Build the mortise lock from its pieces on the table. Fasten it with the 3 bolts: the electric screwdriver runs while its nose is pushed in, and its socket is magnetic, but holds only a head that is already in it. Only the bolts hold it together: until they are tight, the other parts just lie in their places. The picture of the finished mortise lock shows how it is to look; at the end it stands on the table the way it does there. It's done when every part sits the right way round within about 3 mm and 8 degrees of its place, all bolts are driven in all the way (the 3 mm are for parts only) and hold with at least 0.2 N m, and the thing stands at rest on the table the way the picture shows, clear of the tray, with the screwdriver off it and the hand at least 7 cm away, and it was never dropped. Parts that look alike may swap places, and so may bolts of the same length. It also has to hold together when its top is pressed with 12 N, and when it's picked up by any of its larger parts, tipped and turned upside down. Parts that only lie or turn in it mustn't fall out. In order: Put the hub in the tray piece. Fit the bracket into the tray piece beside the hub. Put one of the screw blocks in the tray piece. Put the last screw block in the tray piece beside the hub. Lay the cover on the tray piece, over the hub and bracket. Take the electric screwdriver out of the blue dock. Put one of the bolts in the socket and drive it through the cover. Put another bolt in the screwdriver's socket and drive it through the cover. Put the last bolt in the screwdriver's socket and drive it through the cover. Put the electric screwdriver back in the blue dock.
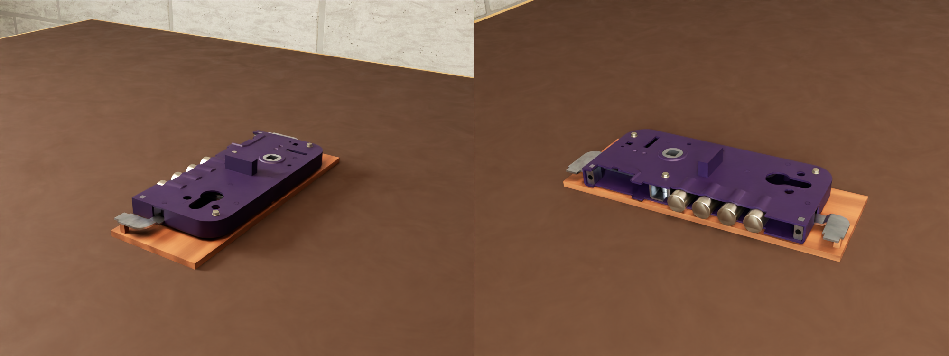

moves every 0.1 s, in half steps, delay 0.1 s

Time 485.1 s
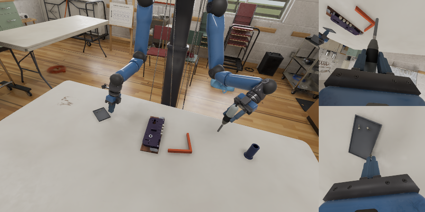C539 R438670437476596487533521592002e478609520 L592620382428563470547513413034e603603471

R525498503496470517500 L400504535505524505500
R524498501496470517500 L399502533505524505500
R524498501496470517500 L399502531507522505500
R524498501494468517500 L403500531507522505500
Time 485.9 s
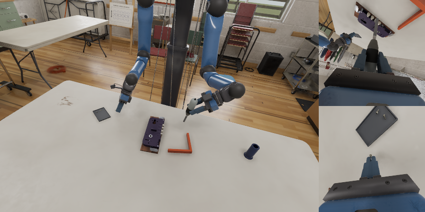C539 R449669437462586467482528594002e484611535 L548623397419559504513524404034e590605472

R528496500494468517500 L405500532507522505500
R527496503494470517500 L407500530507524505500
R526496501496470517500 L409500528505524505500
R528496498496470517500 L409500528505522505500
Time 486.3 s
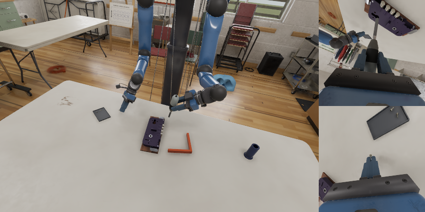C539 R456668437461580455456527586002e485611543 L527624404420556522494529404034e583604470

R530496500496470517500 L407500528507522505500
R531496502496468517500 L409500530506522503500
R531498502496468517500 L409500530504522503500
R530498500494470517500 L407500528505524505500
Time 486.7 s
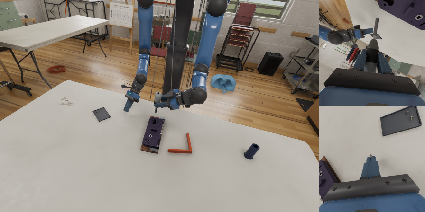C539 R462667437463574444434522572002e485610549 L507624411423552538477533409034e575601465

R528498500494470515500 L409502528507524505500
R529496502496468515500 L413502525507522505500
R529496502496468517500 L424504524505520505500
R531496502496470517500 L444512521502514504500
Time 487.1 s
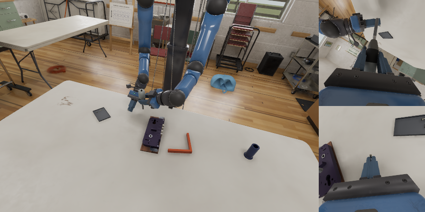C539 R468667437468568434419516556002e484609555 L489625417429548552461536415034e563594457

R533496504496470517500 L464520519502506502500
R533496502496468517500 L486526518500502500500
R531498502496470517500 L500524514
R527496503496474515500
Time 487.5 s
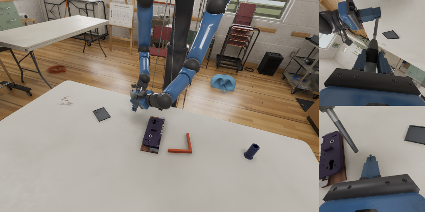C539 R475666437477562425405504532002e483608559 L478630422434545560453537420034e557590455

R521496503497480510500 L502502500
R510498503499490504500
L500498500
R500500500
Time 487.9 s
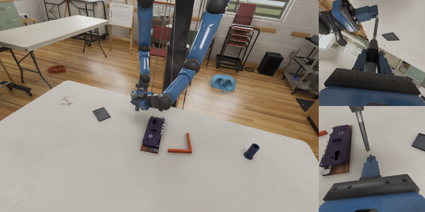C539 R480666438484559421402497517002e483608561 L478632423434545560453537420034e558590455

hold
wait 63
R502498500
R503492496498500500500
R503488494
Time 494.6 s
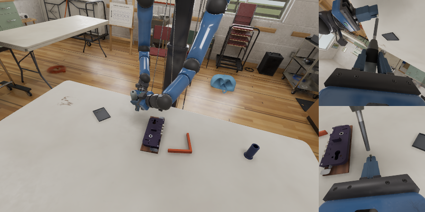C539 R480666438484559421402497517002e483608561 L478632423434545560453537420034e558590455

R501488494498500498500
R501488496
R500490498498500500500
R500492500
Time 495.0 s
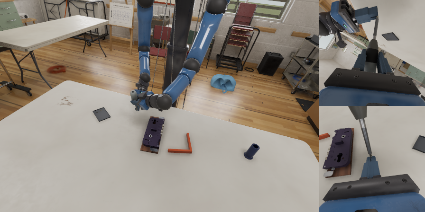C539 R480663436484557420402498518002e483608560 L478632423434545560453537420034e558590455

R500494502
hold
R498496500
R496498499
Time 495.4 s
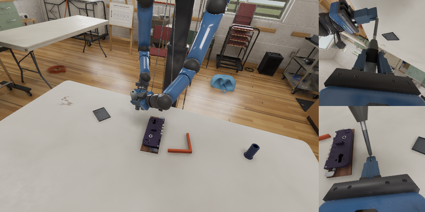C539 R480662436484557419402498517002e482608561 L478632423434545560453537420034e558590455

R498498496 L500500502502500500500
R499498496
R503498496
R505498495
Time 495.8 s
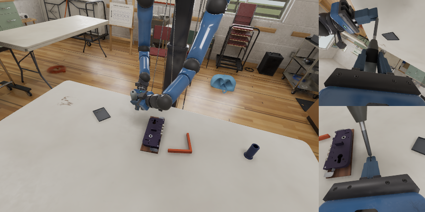C539 R480662436484557420402498517002e483608560 L478632423433545560453537420034e558590455

R506496499
R504496501 L500498502
R502496502
R500494502 L498498502500500502500
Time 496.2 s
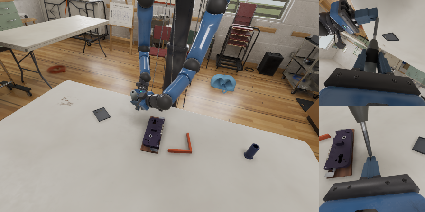C539 R481662436484557420402497518002e482608560 L478632423434545560453537420034e557590455

R498494502
R498496502500502502500 L500500502498498500500
R500500500501512506500 L500502502498486496500
R502500498499524510500 L500502500497476490500
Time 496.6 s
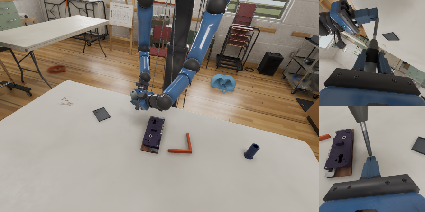C539 R480662436483558420402497518002e482608560 L478632423434545560453538420034e558590455

R502498498500530512500 L500500502498470488500
R500494498500530512500 L500498502498470488500
R500496498500530514500 L500500502500470488500
R500498498502530514500 L498502502500470488500
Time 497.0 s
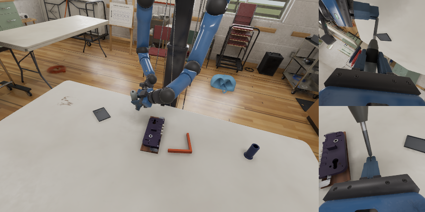C539 R480662436463556426408489538002e480609554 L478632423427553544474539412034e563598465

R500496498502530512500 L500500502500470488500
R500496500500530512500 L500500502501470490500
R500498500502530514500 L500500502501472490500
R500498500502526514500 L500500502500474488500
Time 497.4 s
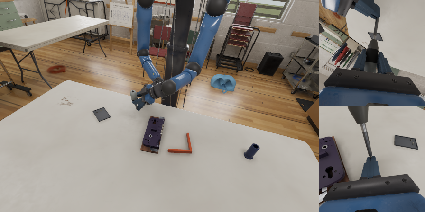C539 R480662436444552436419481556002e483611542 L478632422425559528497539408034e567603474

R500498500501516508500 L500500502501482494500
hold
hold
L499500504
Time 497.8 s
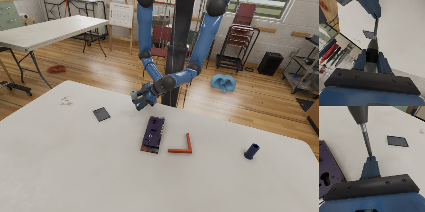C539 R480662436430548447431475568001e486611535 L478632422425564516514539409034e568605478

hold
hold
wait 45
R500500500500500500514
R500500500500500500512
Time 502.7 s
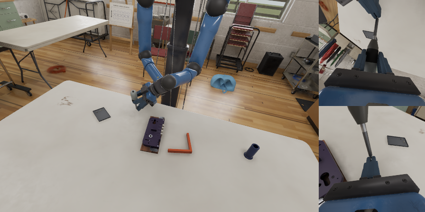C539 R480662436430548447431475568002e486611535 L478632422425564515514538409034e568605478

hold
hold
R498506502
R501512506
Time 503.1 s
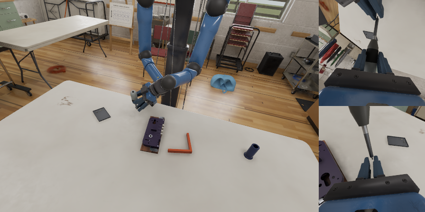C539 R480662435430548447431475568014e486611535 L478632423425564516514539409034e568605478

R501516508
R501518510
R501514508
R501506504
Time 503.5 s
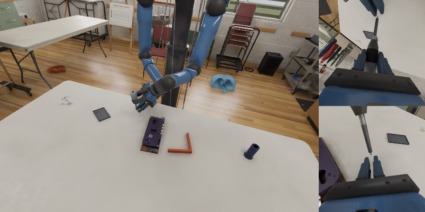C539 R480665437430548447431475568014e486611535 L478632423425564516514539409034e568605478

hold
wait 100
R500500502500500500496 L500496500
R505494507 L505488495498502500500
R510486517502500498500 L511476493496504501500
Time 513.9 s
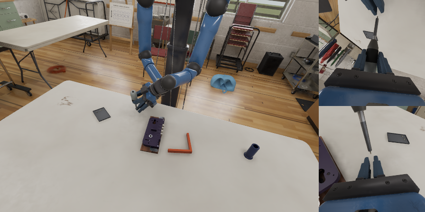C539 R480666437430548447431475568014e486611535 L478632423425564516514539409034e568605478

R492488517504506487500 L526476497488512504500
R465498511509512477500 L541486505481522507500
R449504509512514470500 L549494508477526509500
R442506507512514468500 L553496507477526509500
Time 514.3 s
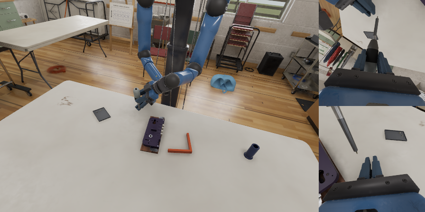C539 R478664440433557452432479570009e484611539 L483628422425564518504531405034e570605478

R442508505512514470500 L556498509477528509500
R440508506514516470500 L554500509477528507500
R440506506512516470500 L547504508477526507500
R440504506512514470500 L539508507477526509500
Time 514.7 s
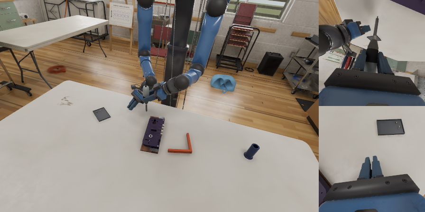C539 R465666442445576465436488576009e484611540 L495628424425563522482513402034e575607481

R442504505512514470500 L531516506485518506500
R442502505512516470500 L525526505494508501500
R440504508514516470500 L515534504498502500500
R440504506514514470500 L506534503
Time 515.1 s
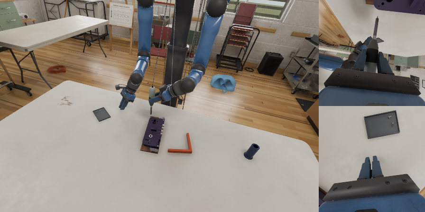C539 R452667443461590479443495582009e484611535 L503632425426562525469500405034e578608483

R444502507512514470500 L500522502
R444500507512514470500
R444500507514514470500 L500498500
R444498505514516470500
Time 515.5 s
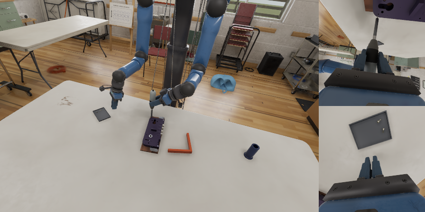C539 R439668444482598491451499587009e479609524 L503637425426562524469500405034e578608484

R446498505512516468500
R448500505512514470500
R456502506513512474500
R464504505509510479500
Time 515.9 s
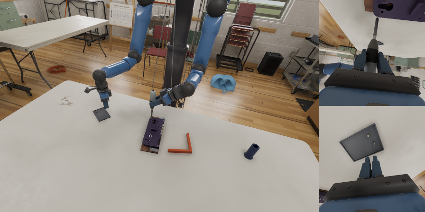C539 R427668445506600502461501592009e467605512 L503637425426562524469500405034e578608484

R476512503506508487500
R486522502
R494518501500500500500
hold
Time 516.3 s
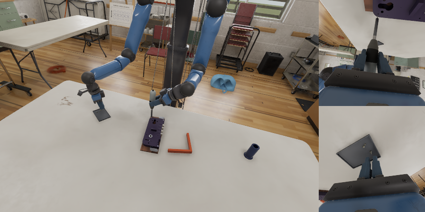C539 R421672446517598506467500594009e459601505 L503637425426562524469500405034e578608484

hold
hold
hold
hold
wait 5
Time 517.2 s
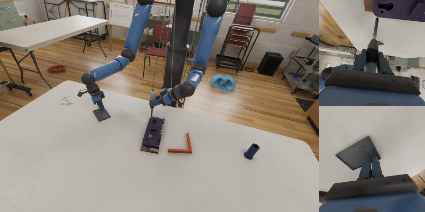C539 R421672446517598506466500594009e459601505 L503637425426562524469500405034e578608484

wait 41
L502500500
L506504499
L506508499
L502506500
L500502500
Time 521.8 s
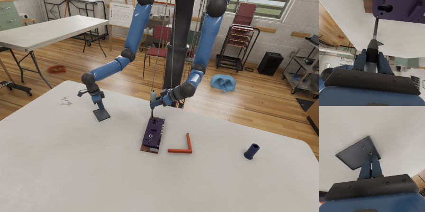C539 R421672446517598506466500594009e459601505 L504638425426562524469500405034e579608484

L500502500
L498502500
L498500500
hold
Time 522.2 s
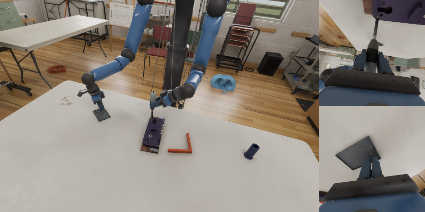C539 R421672446517598506466500594009e459601505 L504640425426562524469500405034e579608484

L500498502
hold
L498500500
hold
L498500500
hold
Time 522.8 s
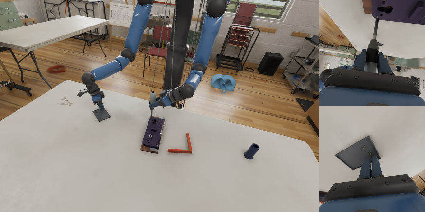C539 R421672446517598506466500594009e459601505 L503640425426562524469500405034e578608484

L498498500
hold
L500498500
L502500500
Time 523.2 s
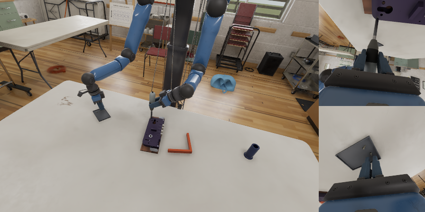C539 R421672446517598506466500594009e459601505 L503640425426563524469500405034e578608484

hold
L502500502
hold
hold
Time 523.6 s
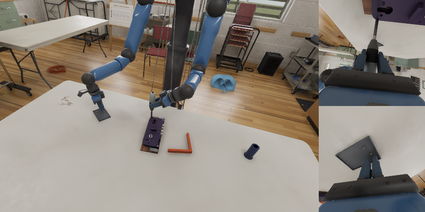C539 R421672446517598506466500594009e459601505 L503641425426562524469500405034e578608484

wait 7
L502500500
L502504500
L500506500
L500506500
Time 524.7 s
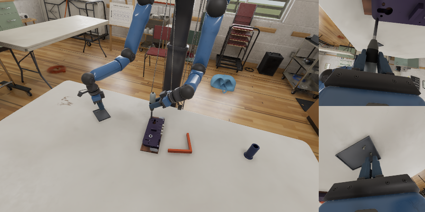C539 R421672446517598506466500594009e459601505 L503641425426562525469500405034e578608484

hold
hold
R500500500
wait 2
L502506500
hold
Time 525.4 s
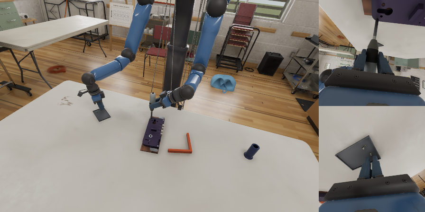C539 R421672446517598506466500594009e459601505 L503641425425562525469500405034e578608484

L500506500
hold
hold
hold
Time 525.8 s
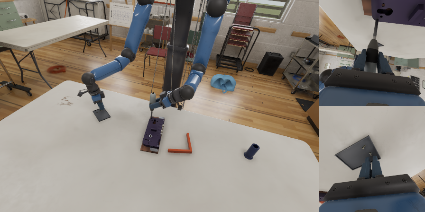C539 R421672446517598506466500594009e459601505 L503642425425562525469500405034e578608484

L500506500
hold
hold
L500506500
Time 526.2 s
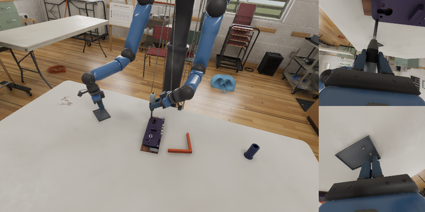C539 R421672446517598506466500594009e459601505 L503642425425562525469500405034e578608484

hold
L500506500
hold
hold
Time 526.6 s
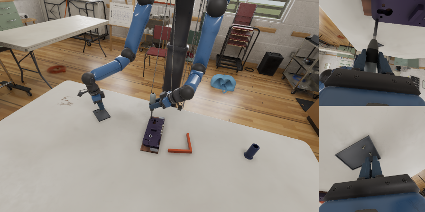C539 R421672446517598506466500594009e459601505 L503642425425562525469500405034e578608484

hold
hold
hold
hold
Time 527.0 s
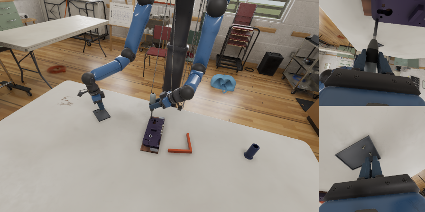C539 R421672446517598506466500594009e459601505 L503642425425562525469500405034e578608484

L498506500
hold
hold
hold
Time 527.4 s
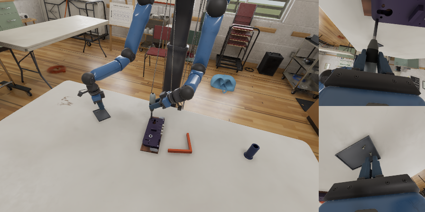C539 R421672446517598506466500594009e459601505 L503642425426562525469500405034e578608484

hold
L500506500
hold
hold
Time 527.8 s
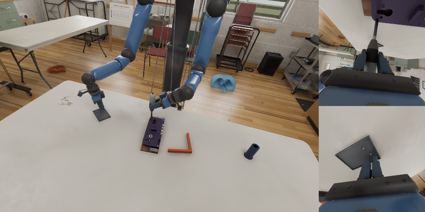C539 R421672446517598506466500594009e459601505 L503642425426562525469500405034e578608484

hold
L500506500
hold
hold
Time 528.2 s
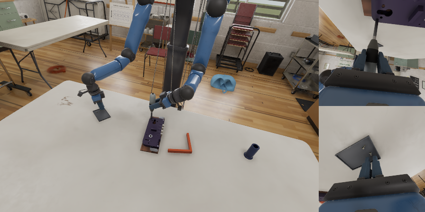C539 R421672446517598506466500594009e459601505 L503642425425562524470501405034e578608484

hold
hold
L500506500
hold
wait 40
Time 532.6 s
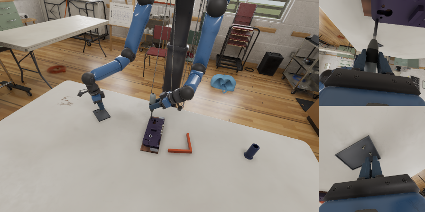C539 R421672446517598506466500594009e459601505 L503642425425562525469500405034e578608484

hold
hold
hold
hold
